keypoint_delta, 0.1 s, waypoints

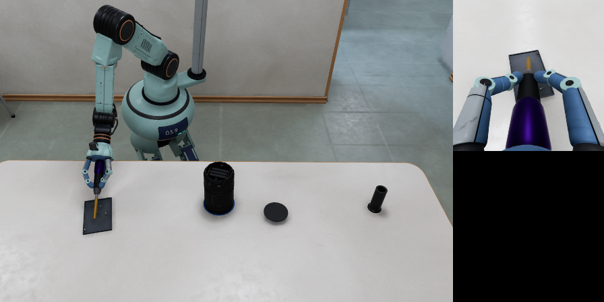R -437 1021 963, 0 54 -84, -86 43 27, 22, tips 0 -18 146, 16 9 146, -17 11 146. Base. Camera 1109, 1 66 75, 100 -1 0

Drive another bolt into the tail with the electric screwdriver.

R486533506494479489486484491t500532478i463479467m539477465 B500500500
